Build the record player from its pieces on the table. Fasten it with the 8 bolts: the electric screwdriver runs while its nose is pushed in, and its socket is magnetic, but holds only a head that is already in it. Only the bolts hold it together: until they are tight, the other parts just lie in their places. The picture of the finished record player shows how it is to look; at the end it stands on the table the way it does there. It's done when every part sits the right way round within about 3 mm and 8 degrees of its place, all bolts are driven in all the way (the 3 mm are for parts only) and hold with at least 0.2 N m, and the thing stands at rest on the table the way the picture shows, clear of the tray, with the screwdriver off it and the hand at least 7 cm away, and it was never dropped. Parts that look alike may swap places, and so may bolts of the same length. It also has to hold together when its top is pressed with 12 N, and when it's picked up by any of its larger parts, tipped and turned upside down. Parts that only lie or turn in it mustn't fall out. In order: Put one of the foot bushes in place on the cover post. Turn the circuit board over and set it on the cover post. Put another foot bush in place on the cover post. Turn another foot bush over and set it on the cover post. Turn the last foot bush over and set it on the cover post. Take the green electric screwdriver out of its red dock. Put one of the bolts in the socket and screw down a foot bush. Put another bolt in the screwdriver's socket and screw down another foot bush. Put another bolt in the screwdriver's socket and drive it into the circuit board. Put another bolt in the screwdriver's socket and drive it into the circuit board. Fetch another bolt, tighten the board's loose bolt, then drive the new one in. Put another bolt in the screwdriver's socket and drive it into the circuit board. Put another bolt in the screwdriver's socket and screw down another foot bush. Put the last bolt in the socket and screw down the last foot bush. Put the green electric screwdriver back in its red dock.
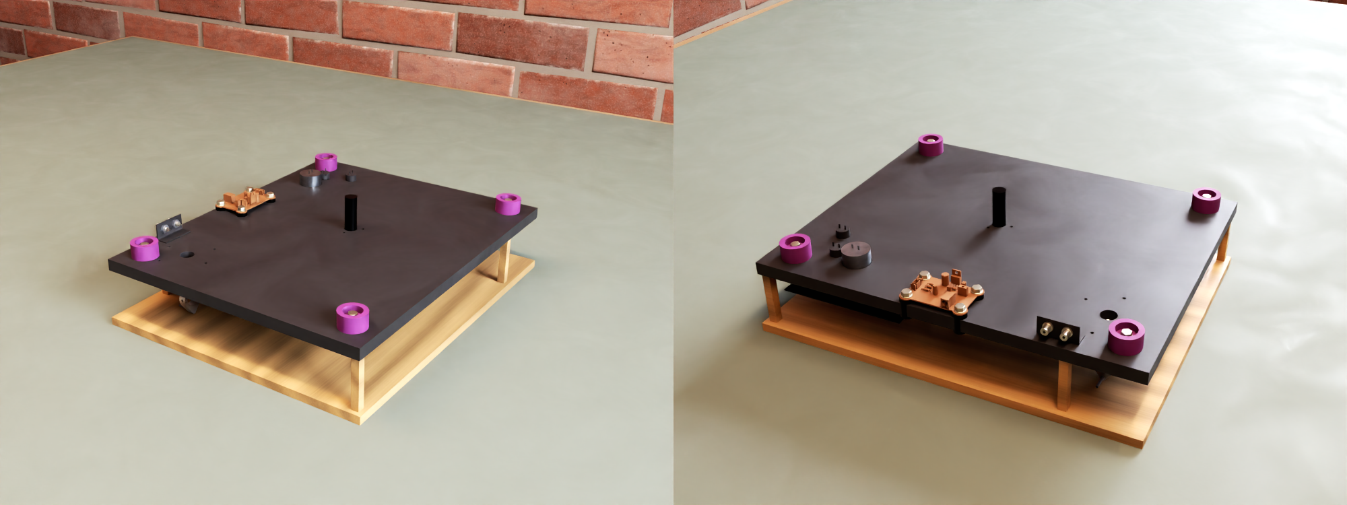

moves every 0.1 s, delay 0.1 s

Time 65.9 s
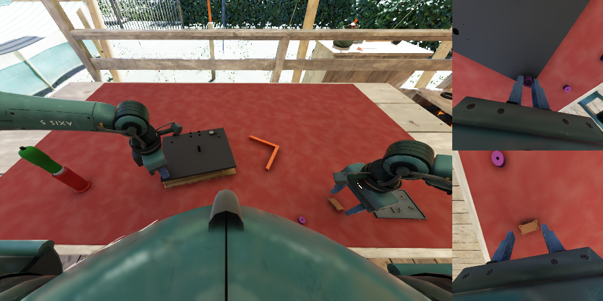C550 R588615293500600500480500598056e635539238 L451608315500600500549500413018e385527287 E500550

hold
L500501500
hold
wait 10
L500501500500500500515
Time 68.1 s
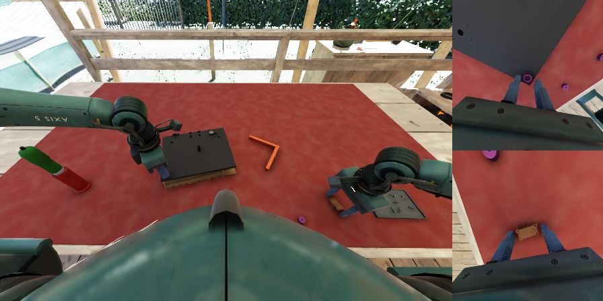C550 R588621294500600500479500598056e635540241 L451603315500600500549500413029e385524286 E500550

hold
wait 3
R500501500
R500502500
R500502500
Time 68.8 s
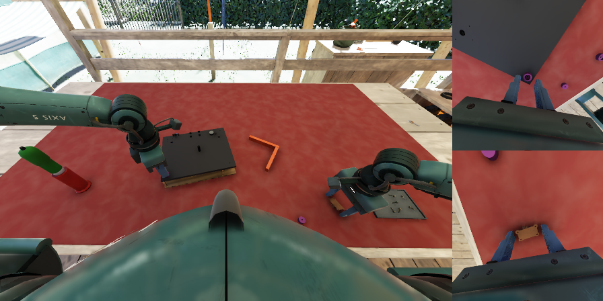C550 R588622294500600500479500598056e635540241 L451603315500600500549500413029e385524286 E500550

R500502501
R500502501
R500502501
R500500500
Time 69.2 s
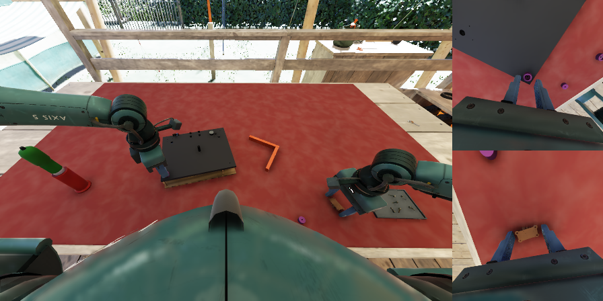C550 R588622294500600500479500598056e635540242 L451603315500600500549500413029e385524286 E500550

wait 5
R501500500500500500460
R501500500500500500460
R500500501500500500460
R500500501500500500460
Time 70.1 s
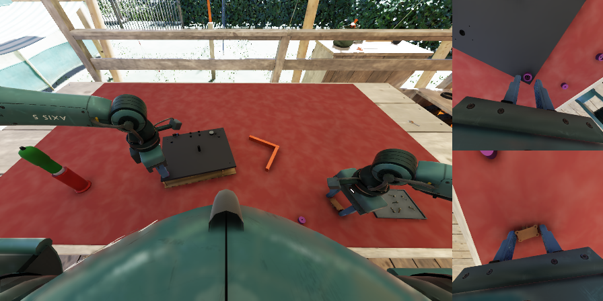C550 R588622294500600500479500598043e634540242 L451603315500600500549500413029e385524286 E500550

R500500500500500500490
R500500500500500500490
R499500500500500500490
hold
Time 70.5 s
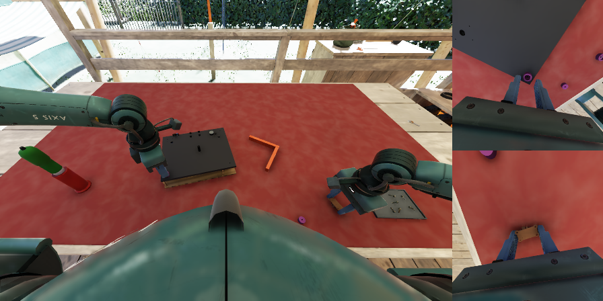C550 R588622294500600500479500598042e634540242 L451603315500600500549500413029e385524286 E500550

R500500500
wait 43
R500496500 L502498501500498498500
R499489501 L506495504500493494500
R494481503500502502500 L511491506499487489504
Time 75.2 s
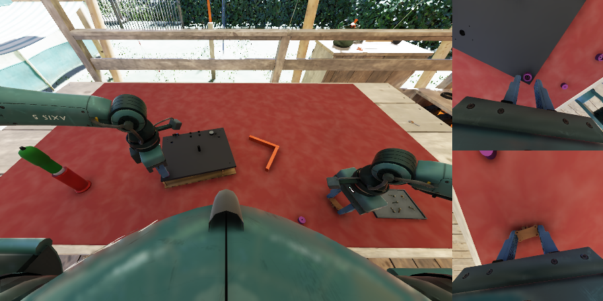C550 R588621294500600500479500598042e634540241 L452602315502600500551499414029e384525285 E500550

R486476506500504506500 L516487508498482484500
R475473511499506510500 L519484510496478479500
R465472516499509513500 L522481513494476476500
R460472520498511515500 L524481514491475475500
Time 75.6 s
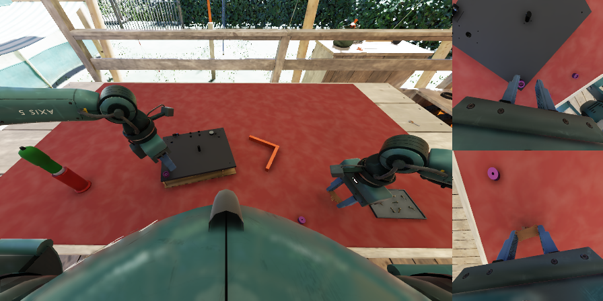C550 R580611298490599500486499599042e634540244 L459596319528596500570480432033e380528280 E500550

R459472520497512517500 L524481515488475475500
R458473521496512518500 L523481514486476475504
R457475521496511518500 L522480513484477475500
R457476522495511518500 L522481513482479475500
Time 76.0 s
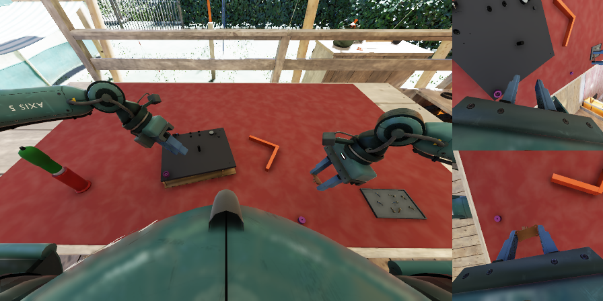C550 R563599307466594499503502600042e632540254 L469588325560580500575443466037e377533278 E500550

R457477521494512518500e493498525 L522481514480480475500e500512501
R456477521493511518500 L522481514478482475500
R455477522493511518500 L522481513477485474500
R454478522492510518500 L522483513476487474500
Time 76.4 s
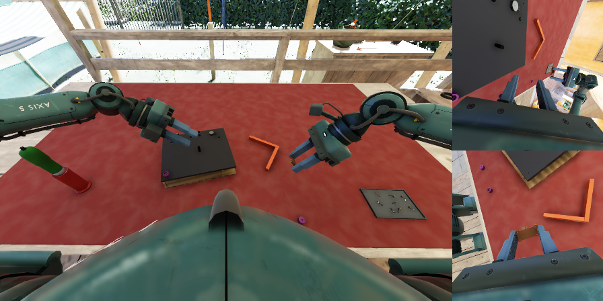C550 R544589316442582498517514597042e628540266 L478580330585553500553415508037e378539279 E500550

R455479522492510518500 L521483513475489475504
R455479522491510519500 L520484512474492475500
R455480520490509519500e484507526 L518485512474494476500
R455482520489508519500 L518488510479496480500
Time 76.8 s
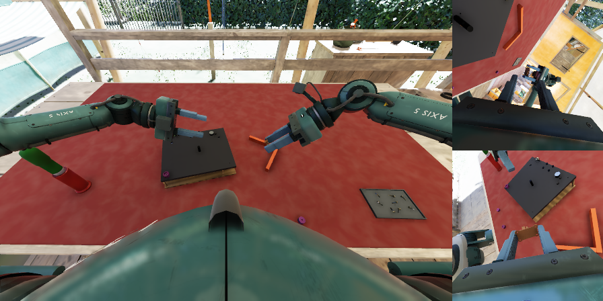C550 R525580325423563498525533591042e622543278 L486574336598519500517413546041e382550283 E500550

R455483522489507519500 L519491507485498486500e513515511
R459485522489506518500 L519495505492500492500
R463487519490506516500 L517499502497500497500
R470491515492504513500 L512500501499500499503
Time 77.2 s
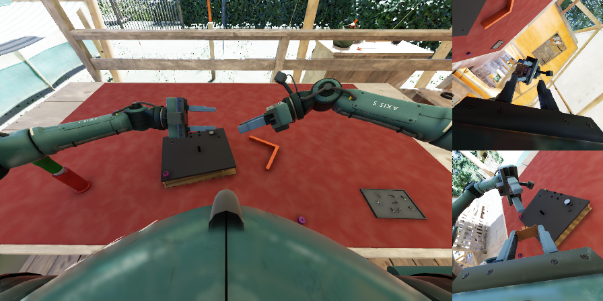C550 R506573334409540498522554581042e613549288 L494571339600501500501422563041e387555287 E500550

R478493510494503510500 L506499499
R487496506496502506500 L502500500500500500495
hold
hold
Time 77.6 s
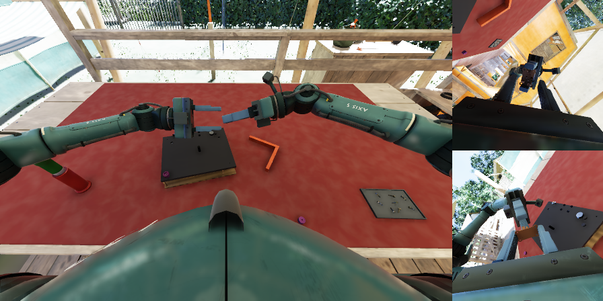C550 R498570338404529499518563576042e609553291 L497570339600500500500422563039e388556288 E500550

hold
R500501500
hold
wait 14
L502500500
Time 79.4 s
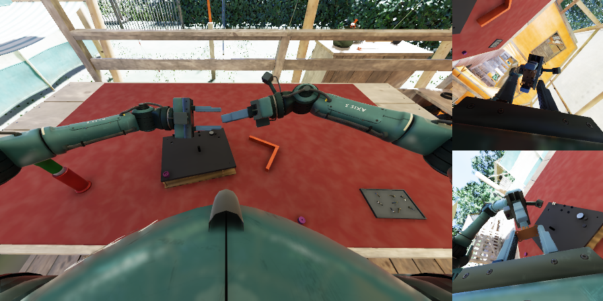C550 R498571338404529499518562576042e609553291 L497570339600500500500422563039e388556288 E500550

L506500500499500500500
L509499501
L510499502499500500500
L508500501
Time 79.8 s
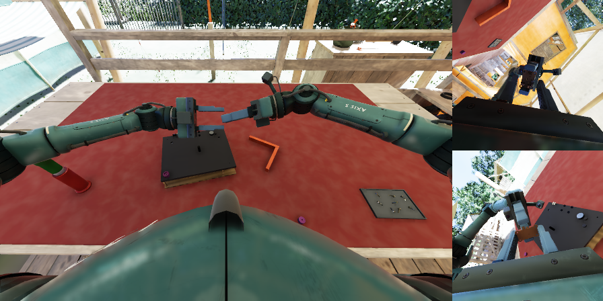C550 R498571338404529499518562576042e609553291 L500570339600500500500423564039e390556290 E500550

hold
hold
hold
hold
L500500500500500500461
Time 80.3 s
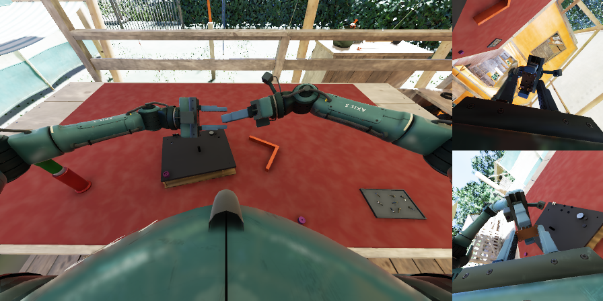C550 R498571338404529499518563576042e609553291 L501570339600500500500423564039e390556290 E500550

hold
hold
hold
hold
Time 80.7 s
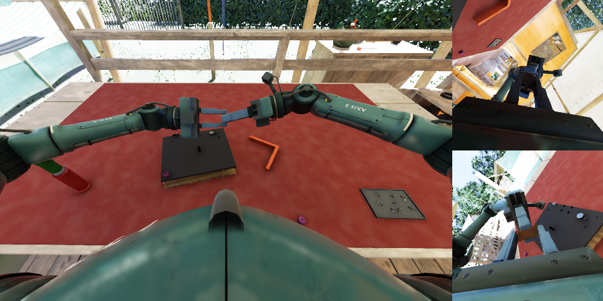C550 R498571338404529499518562576042e609553291 L501570339600500500500423564024e390556290 E500550

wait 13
R500500500500500500515
R500500500500500500511
hold
hold
R504500500
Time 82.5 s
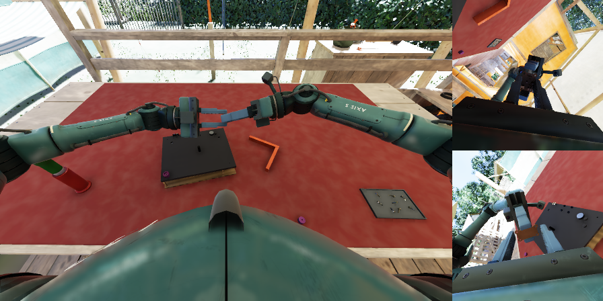C550 R498571338404529499518563576053e609553291 L501570339600500500500423564024e390556290 E500550

R512500499
R515503496500500495500 L495500500
R511507490501500487503 L487500500
R502512481501499478497 L482501501504500503500
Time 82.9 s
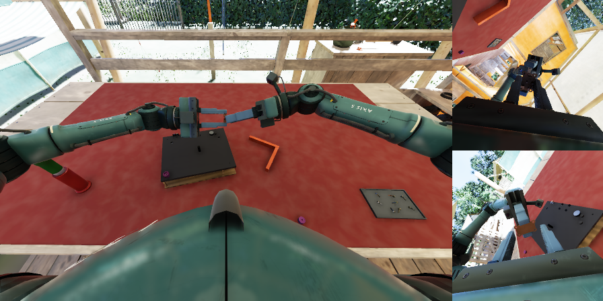C550 R503572337406534499521562576053e612549289 L499570339600500500500423564024e389556289 E500550

R496516473500499469500 L482503502512500509500
R493519469500500465494 L486506504520502515500
R494522466501500465500 L488509505526505521500
R494525464501500467497e463448519 L490510507529507524500
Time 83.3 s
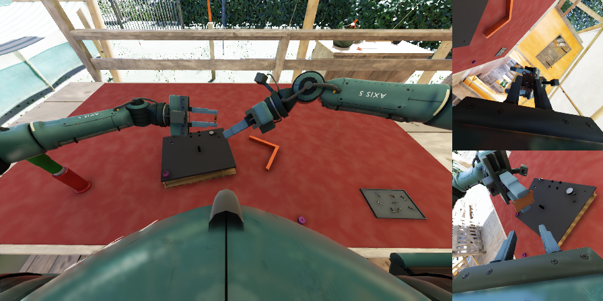C550 R501579326429571498544546577047e606528295 L493572340599516500514413547024e386548288 E500550

R494528462500501469500 L490510507530509524500
R492529461500501471500 L489511507529512524500
R492529460500500472500 L487512508528515525500
R491529460501500475495 L486512509527518525500e511472510
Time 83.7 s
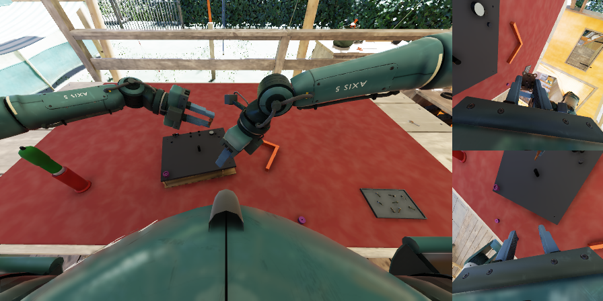C550 R498590309467594499560522577044e583511304 L488576343587549500549413502024e388536291 E500550

R490530460501500479500 L485512509525520524500
R489531461500500484500 L483513510523522524500
R487531462500500489500 L482514510521523525500
R488528469500500494497e454509501 L482514511518525525500
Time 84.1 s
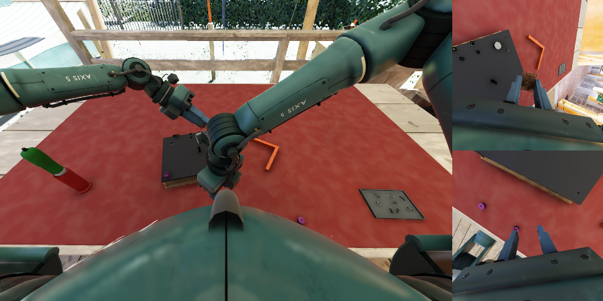C550 R493605293495600500564504577039e556511308 L481583348564577500569442456024e394528296 E500550

R491525477500500497500 L481514511516527524500e522485512
R495521487499500498500 L480515512514529524500
R498517494 L479513513511530524500
R499512498 L478515513508528523500
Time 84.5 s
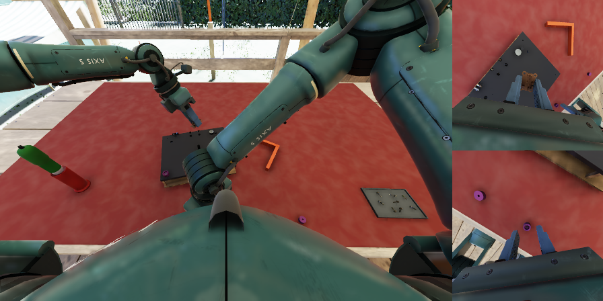C550 R490613284500600499564500577036e545513308 L473586352533594500557480420024e404521301 E500550

L477518515506526521500
L477522516503522517500
L477524517501515512500
L482524513501508507500
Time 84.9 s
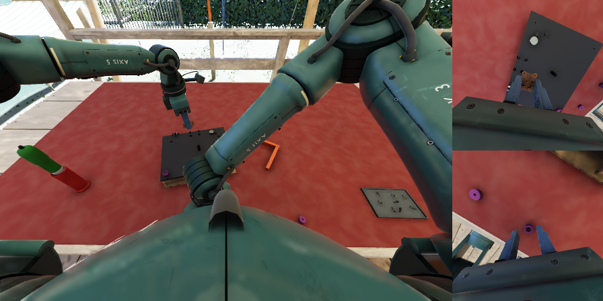C550 R490615284500600499564501577036e545515309 L464595359505600500528498404025e411523306 E500550

L490520507501504503500
L497514502
L500506501
hold
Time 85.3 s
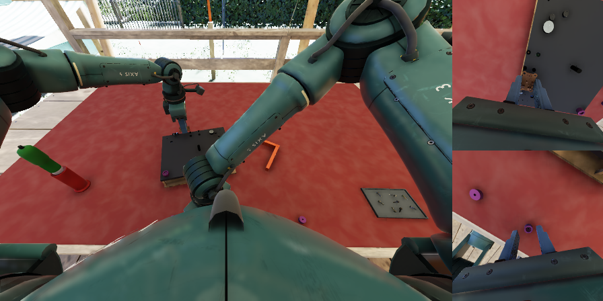C550 R490615284500600499564501577036e545515309 L460602362501600500522500403025e412526306 E500550

L500500500
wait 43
L502501500
L508503501
L513504503
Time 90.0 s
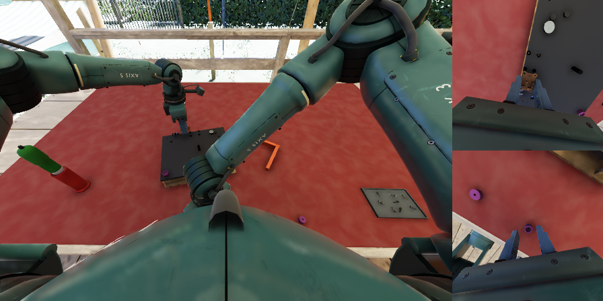C550 R490615284500600499564501577036e545515309 L460603362501600500523500403025e413527307 E500550

L517505504
L517506504e517501507
L513508503
L507509501
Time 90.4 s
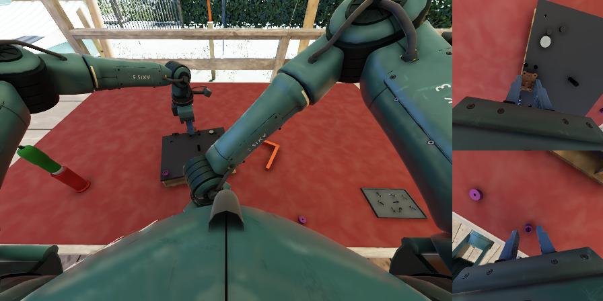C550 R490615284500600499564501577036e545515309 L467605363501600500523500403025e419528309 E500550

L503509500
L500507501500500500500
L499505500
L499504500
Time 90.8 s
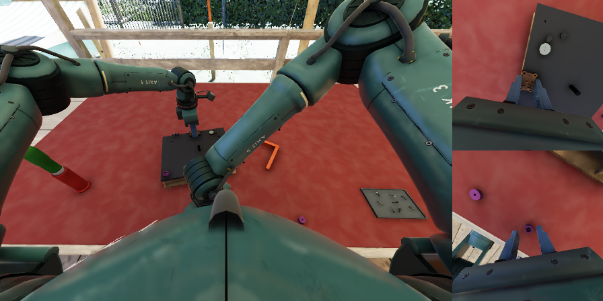C550 R490616284500600499564501577036e545515309 L468609364501600500523500403025e420530310 E500550

hold
hold
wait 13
L500501500500500500515
R501505500 L500501500500500500508
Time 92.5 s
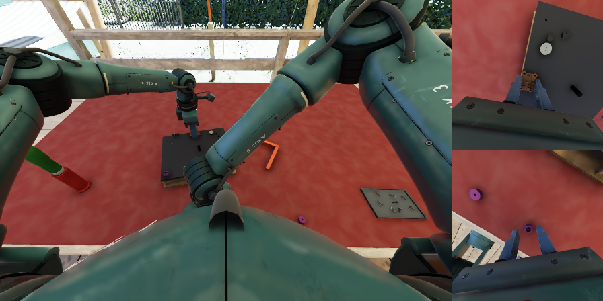C550 R490616284500600499564501577036e545515309 L468609364501600500523500403027e420530310 E500550

R502511500
R502513500 L500495499
R501512500 L500486499
R500508500 L504479494
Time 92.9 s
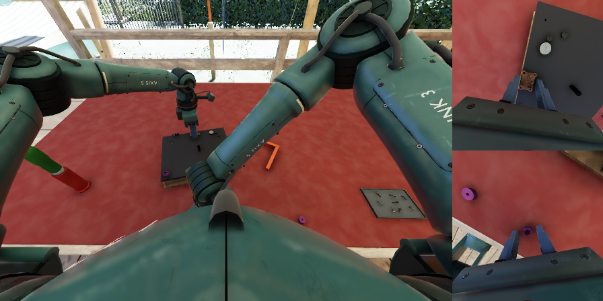C550 R491620284500600499564501577036e544518309 L468607363501600500523500403033e420529310 E500550

R499503500501500500464 L509477487
L516479476
R500500500500500500500 L523481465
L527486460
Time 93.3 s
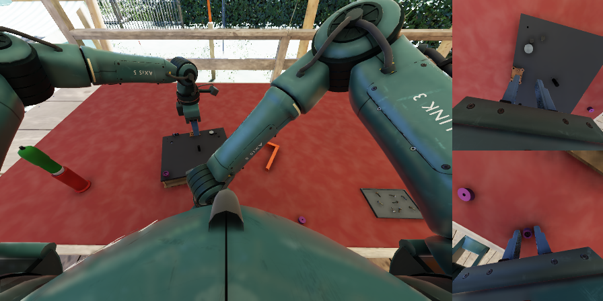C550 R490621284500600500564500577019e543518309 L475598354501600501523500403033e418522308 E500550

L526490462
L521494470
L514497479
L507500488
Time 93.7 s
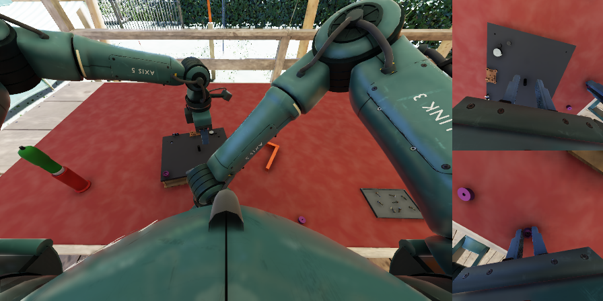C550 R490621284500600500564500577018e543519309 L483595341501600501523500403033e419518307 E500550

hold
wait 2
L500500500
hold
hold
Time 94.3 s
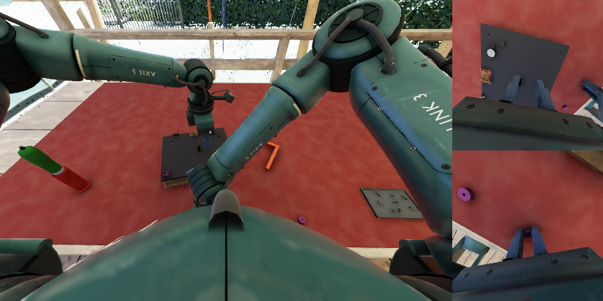C550 R490621284500600500564500577018e543519309 L484595339501600500523500403033e419518307 E500550

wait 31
R501499500
R501492500
R503483502
R511476506
R520472511e530477496
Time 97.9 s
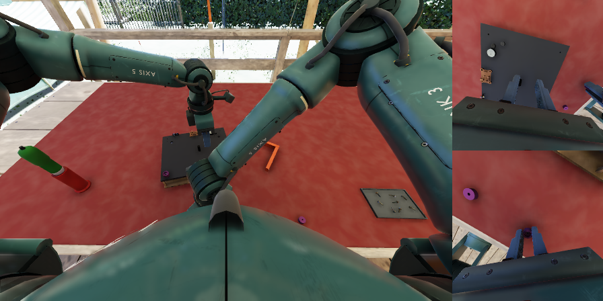C550 R493615285500600500564500577018e548514309 L484595339501600500523500403033e419518307 E500550

R528471517
R534472521
R540474524
R543477526
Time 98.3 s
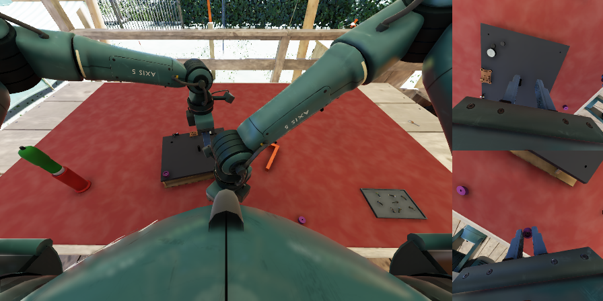C550 R507603293499600500564501577018e568506305 L484595339501600500523500403033e419518307 E500550

R544480526
R544483526e551493479
R543487524
R538491522
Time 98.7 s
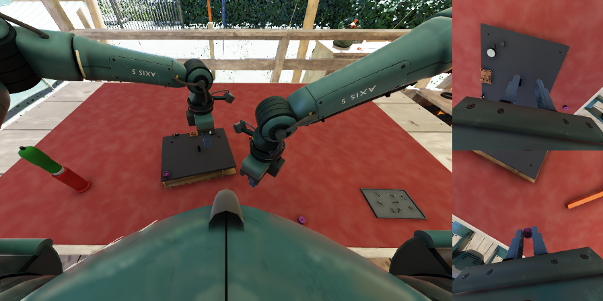C550 R525596304499600500564501577018e590503297 L484595339501600500523500403033e419518307 E500550

R528494517
R518496512
R509498506
hold
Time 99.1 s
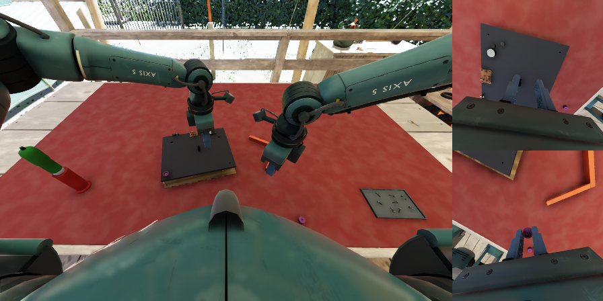C550 R534594309500600500564501577018e599505292 L484595339501600500523500403033e419518307 E500550

hold
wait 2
B500502500
B500506500
B500512500
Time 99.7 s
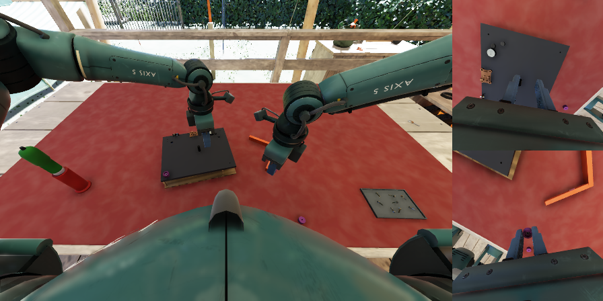C550 R534594309500600500564500577018e598505292 L484595339501600500523500403033e418518307 E500550

B500517500
B500522500
B500525500
B500529500
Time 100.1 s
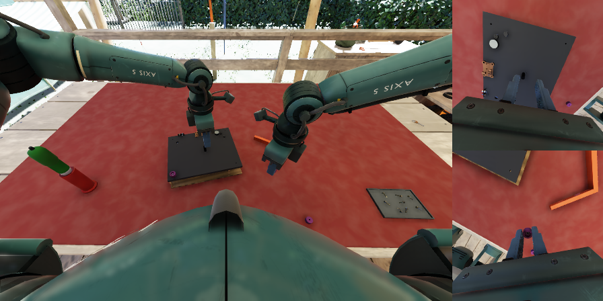C550 R534594309500600500564500577018e597505292 L484595339501600500523500403033e417518307 E500550

B500532500
B500535500
B500536500
B501537500
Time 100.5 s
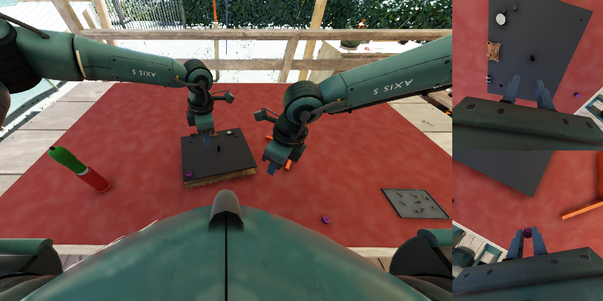C550 R534594309500600500564500577018e597505292 L484595339501600500523500403033e417518307 E500550

B501538501
B500538501
B500537500
B500535500
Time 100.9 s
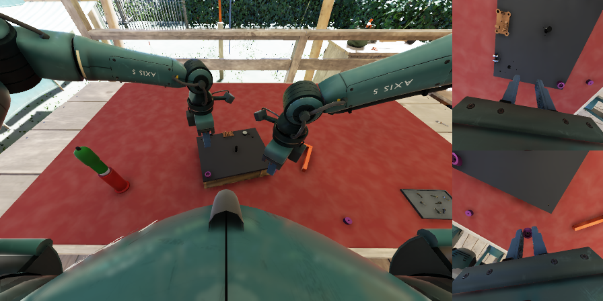C550 R534594309500600500564500577018e597505292 L484595339501600500523500403033e417518307 E500550

R501500500 B500532500
B500530500
B500526500
B500522500
